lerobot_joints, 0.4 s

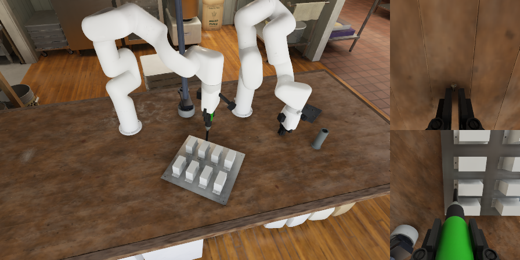R joints 42 -4 15 121 1 63 4, 301 48 989, -1 0 -100, 79 -61 -1, 34. L joints -77 -14 52 166 30 28 37, 293 466 788, -1 -6 -100, 100 0 -1, 8. Camera 989 -172 1624, -68 16 -71, 22 98 0
{"right_j1.pos": 42.3, "right_j2.pos": -3.7, "right_j3.pos": 14.7, "right_j4.pos": 120.7, "right_j5.pos": 1.4, "right_j6.pos": 63.3, "right_j7.pos": 4.0, "right_grip.pos": 39, "left_j1.pos": -77.1, "left_j2.pos": -13.8, "left_j3.pos": 52.1, "left_j4.pos": 166.0, "left_j5.pos": 30.4, "left_j6.pos": 28.0, "left_j7.pos": 36.5, "left_grip.pos": 9}

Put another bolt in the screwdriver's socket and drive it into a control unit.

{"right_j1.pos": 42.3, "right_j2.pos": -3.7, "right_j3.pos": 14.7, "right_j4.pos": 120.5, "right_j5.pos": 1.4, "right_j6.pos": 63.4, "right_j7.pos": 4.0, "right_grip.pos": 0, "left_j1.pos": -77.7, "left_j2.pos": -12.6, "left_j3.pos": 52.5, "left_j4.pos": 166.3, "left_j5.pos": 29.9, "left_j6.pos": 26.4, "left_j7.pos": 36.8, "left_grip.pos": 10}
